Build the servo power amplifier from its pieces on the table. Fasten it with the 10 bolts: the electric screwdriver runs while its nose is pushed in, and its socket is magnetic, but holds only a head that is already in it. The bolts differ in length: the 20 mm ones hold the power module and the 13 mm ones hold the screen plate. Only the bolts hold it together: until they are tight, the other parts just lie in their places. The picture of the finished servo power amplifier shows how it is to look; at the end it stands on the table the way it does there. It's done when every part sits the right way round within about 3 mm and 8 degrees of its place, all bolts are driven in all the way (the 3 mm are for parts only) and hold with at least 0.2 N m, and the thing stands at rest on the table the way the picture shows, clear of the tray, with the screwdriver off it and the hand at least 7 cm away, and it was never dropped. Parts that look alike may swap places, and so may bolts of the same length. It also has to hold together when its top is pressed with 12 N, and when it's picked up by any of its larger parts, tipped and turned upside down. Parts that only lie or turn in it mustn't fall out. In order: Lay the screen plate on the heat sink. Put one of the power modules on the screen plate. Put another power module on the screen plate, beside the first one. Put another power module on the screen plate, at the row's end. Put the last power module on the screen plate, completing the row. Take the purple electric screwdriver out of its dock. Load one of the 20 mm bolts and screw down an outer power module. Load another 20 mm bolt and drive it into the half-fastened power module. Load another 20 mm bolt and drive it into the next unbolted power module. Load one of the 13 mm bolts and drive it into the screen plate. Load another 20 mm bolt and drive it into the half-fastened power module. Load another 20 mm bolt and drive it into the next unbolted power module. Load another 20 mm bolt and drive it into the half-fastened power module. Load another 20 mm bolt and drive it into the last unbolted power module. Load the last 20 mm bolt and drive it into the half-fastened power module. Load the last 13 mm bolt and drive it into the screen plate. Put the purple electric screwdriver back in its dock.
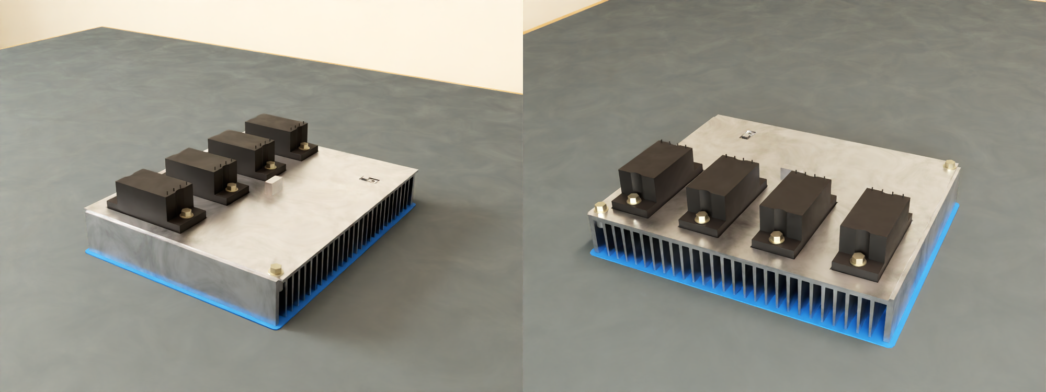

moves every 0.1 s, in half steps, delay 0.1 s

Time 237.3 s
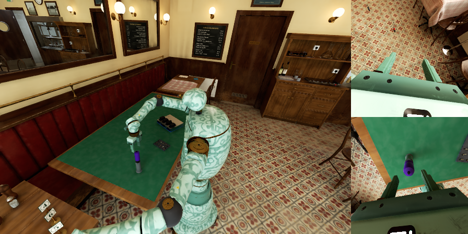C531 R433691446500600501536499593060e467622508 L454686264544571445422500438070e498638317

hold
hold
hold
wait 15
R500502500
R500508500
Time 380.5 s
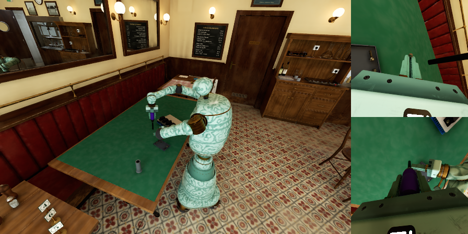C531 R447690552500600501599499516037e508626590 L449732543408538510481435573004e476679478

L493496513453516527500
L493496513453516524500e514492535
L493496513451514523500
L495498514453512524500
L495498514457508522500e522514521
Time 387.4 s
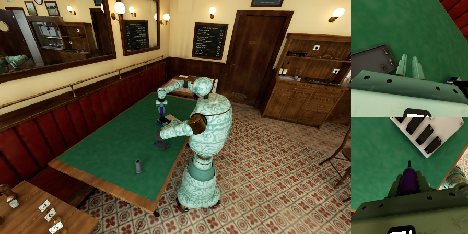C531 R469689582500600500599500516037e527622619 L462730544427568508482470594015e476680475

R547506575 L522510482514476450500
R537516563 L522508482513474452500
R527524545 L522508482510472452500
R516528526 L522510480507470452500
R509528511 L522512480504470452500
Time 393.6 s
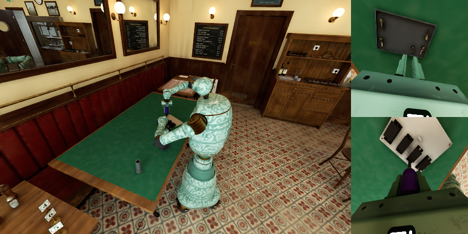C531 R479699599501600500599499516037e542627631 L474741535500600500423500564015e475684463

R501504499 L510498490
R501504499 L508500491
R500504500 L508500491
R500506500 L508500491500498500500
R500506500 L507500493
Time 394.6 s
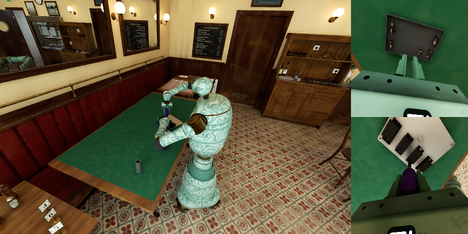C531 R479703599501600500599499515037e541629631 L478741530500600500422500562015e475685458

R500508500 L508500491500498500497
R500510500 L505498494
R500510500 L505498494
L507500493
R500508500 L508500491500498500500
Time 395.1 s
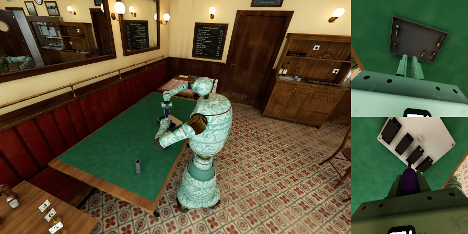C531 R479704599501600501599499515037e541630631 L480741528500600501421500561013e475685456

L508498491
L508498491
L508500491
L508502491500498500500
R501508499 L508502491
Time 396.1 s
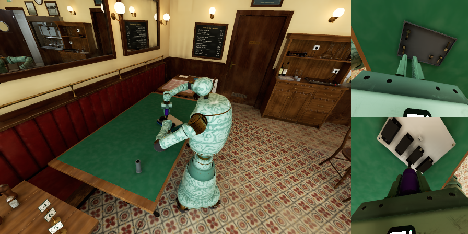C531 R479705599501600501599499515037e541630631 L485741523500600500419500558013e475686452

L507500493
R501508499 L507500493500500500496
L507498493
R501508499 L507498493500498500500
L507500493
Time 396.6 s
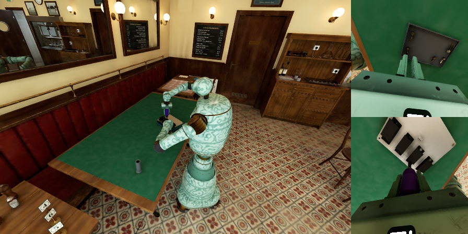C531 R479705598501600501599499516037e541630631 L487741521500600501418500558012e476686450

R501510499 L507502493
L505504494500498500500
L503504497
L499506499
R501508501 L497508500
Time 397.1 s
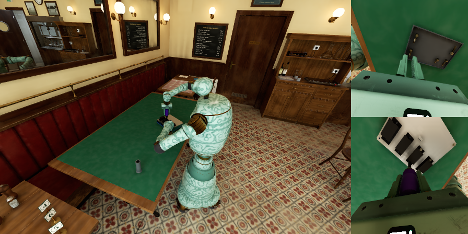C531 R479705598501600501599499516037e541630631 L488742520500600501417500556012e476686448

L500508500
L500506500
R501508499 L500508500
L500508500
L501508501
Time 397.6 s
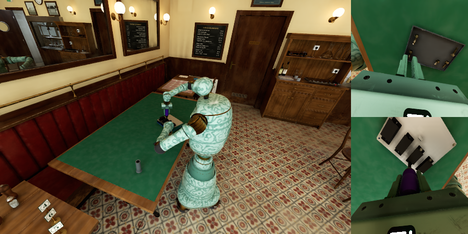C531 R479705599501600501599499516037e541630631 L488744520500600500417500556012e477687448

L501506501
L501506499
L500506497
R500506500 L499508499
L500510500
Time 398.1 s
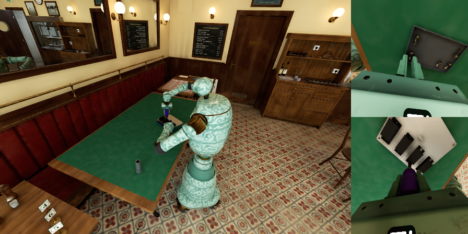C531 R479705598501600501599499516037e541630631 L488746519500600500417500556012e478688448

R500508500 L501508501
L501506501
L500504500
L499504501500500500496
L496502504
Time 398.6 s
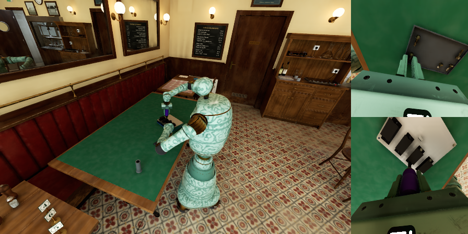C531 R479706599501600501599499517037e541630631 L488748519500600500417500556012e479689448

L492500506
L490500507
L493498504
hold
L499500499500500500505
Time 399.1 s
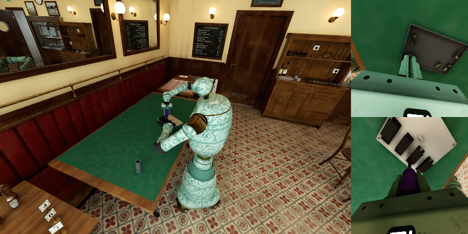C531 R479706599501600501599499516037e541630631 L487748521500600500417500556006e478689449

hold
hold
hold
L500502500
L500506500
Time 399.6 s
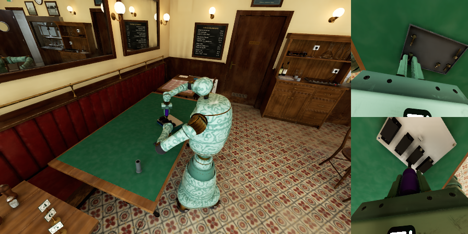C531 R479706599501600501599499516037e541630631 L486748521500600500417500556011e478689449

L500508500500500500497
hold
hold
L500500500
hold
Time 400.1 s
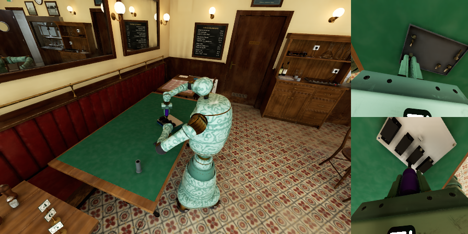C531 R479706599501600501599499516037e541630631 L486750521500600500417500556007e479690449

L499500499
L498500496
L497500494
hold
hold
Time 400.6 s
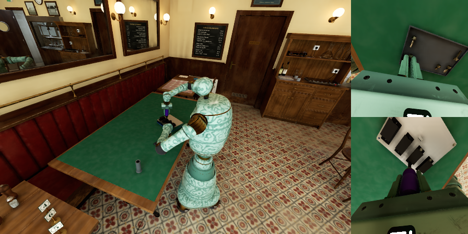C531 R479706599501600501599499516037e541630631 L486750520500600500417500556007e479689448

L500500500500500500493
hold
hold
hold
hold
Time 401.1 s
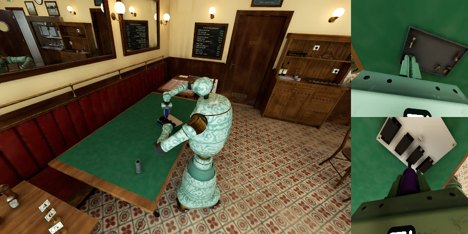C531 R479706599501600501599499516037e541630631 L486750520500600500417500556004e479689448

hold
hold
hold
hold
hold
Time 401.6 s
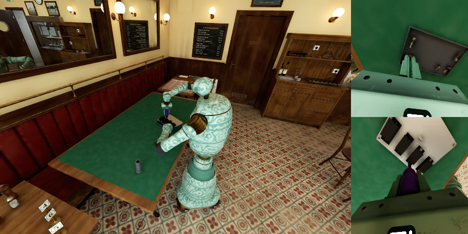C531 R479706599501600501599499516037e541630631 L486750520500600500417500556004e479689448

hold
hold
hold
hold
hold
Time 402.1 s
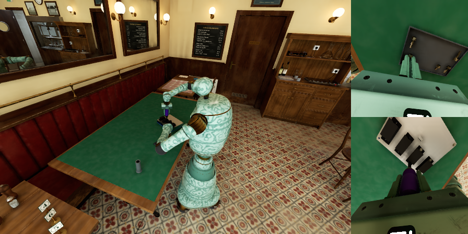C531 R479706599501600501599499516037e541630631 L486750520500600500417500556004e479689448

hold
hold
hold
hold
hold
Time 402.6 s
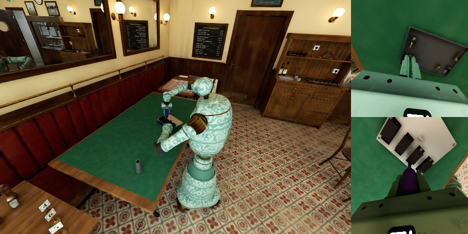C531 R479706599501600501599499516037e541630631 L486750520500600500417500556004e479689448

hold
hold
hold
hold
hold
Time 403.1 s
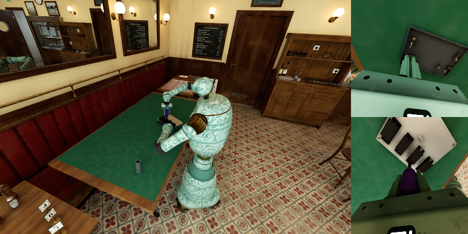C531 R479706599501600501599499516037e541630631 L486750520500600500417500556004e479689448

hold
hold
hold
hold
hold
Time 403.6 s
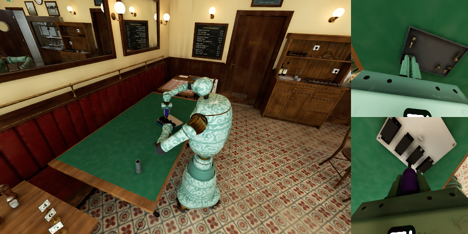C531 R479706599501600501599499516037e541630631 L486750520500600500417500556004e479689448

hold
hold
hold
hold
hold
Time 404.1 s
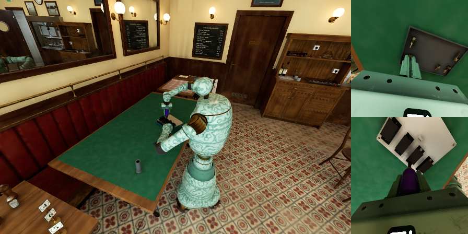C531 R479706599501600501599499516037e541630631 L486750520500600500417500556004e479689448

hold
hold
hold
hold
hold
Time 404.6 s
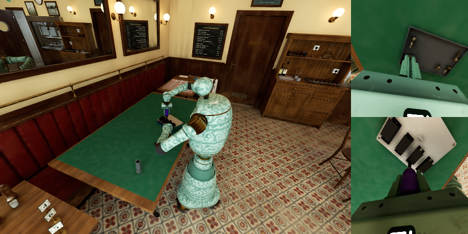C531 R479706599501600501599499516037e541630631 L486750520500600500417500556004e479689448

hold
hold
hold
hold
hold
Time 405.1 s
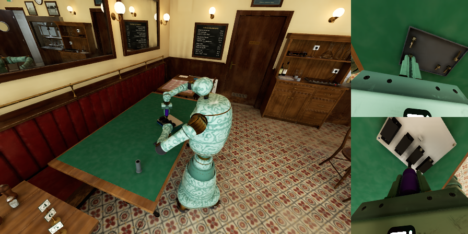C531 R479706599501600501599499516037e541630631 L486750520500600500417500556004e479689448

hold
hold
hold
hold
hold
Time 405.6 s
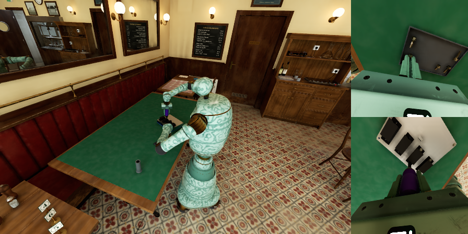C531 R479706599501600501599499516037e541630631 L486750520500600500417500556004e479689448

R500502500 L499494499
R500494500 L497488500
R501484499 L496478502500502503500
R500472497 L496470504500504506500
R493452487 L489464509500510514500
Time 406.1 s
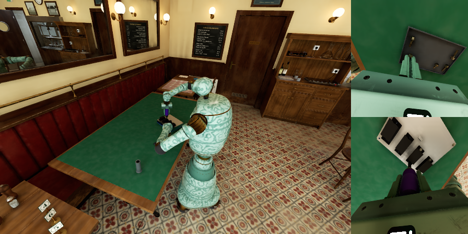C531 R479704599501600501599499516037e541630631 L485747520499600501418499557004e477688448

R484446476 L481464515501518523500
R471450458 L471468519500524533500
R462454442 L462474522497528541500
R456464431 L458480527496532545500
R451478424 L457484531493532548500
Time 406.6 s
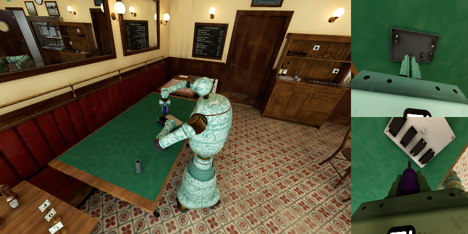C531 R473692590501600500599499515037e535623625 L479738525475597502432481571004e474684454

R450492419 L454486531492530550500
R448498415 L453488530489530550500
R448500415 L451488531484528549500
R448502418 L454488534483526550500
R450504425 L454488534482524549500
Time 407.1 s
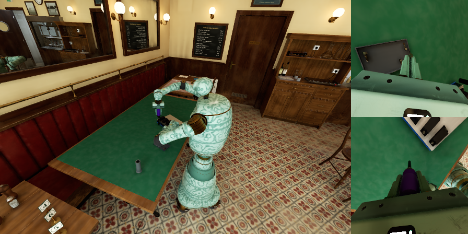C531 R459690568502600501599498515037e518623608 L466735533436577506468466589004e474682464

R454504432 L454488534479522549500
R466500449 L457490534477520550500
R478498468 L461494535475518550500
R488498486 L463498534473514549500
R497498497 L466498531474512547500
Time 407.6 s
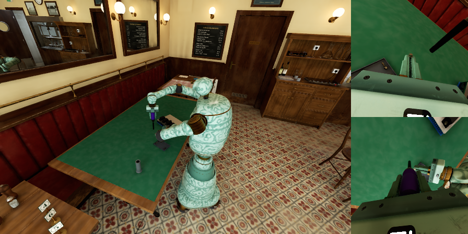C531 R448691552501600501599499516037e508626590 L453732543409541509501479598004e477681477

L472498523479510540500
L479496519484506529500
L488496510489502517500
L496496504493500510500
L499496501
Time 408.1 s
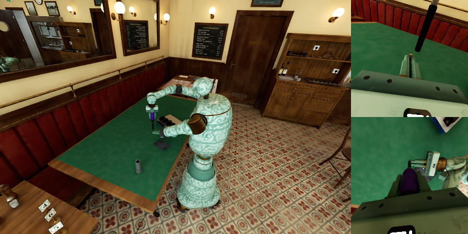C531 R447691552501600500599499516037e508626590 L446731549401511511511499599004e483682487

L500498500
hold
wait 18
L501496501
L505490510
L505486515
